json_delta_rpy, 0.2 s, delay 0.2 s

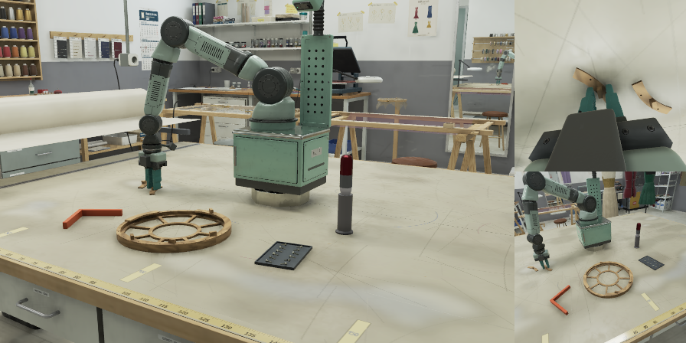R 144 -442 20, 0 0 -100, -4 -100 0, 22. Camera 1460 827 465, -83 -52 -22, -53 85 0

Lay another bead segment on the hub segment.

{"arm": {"grip": 0.00}}
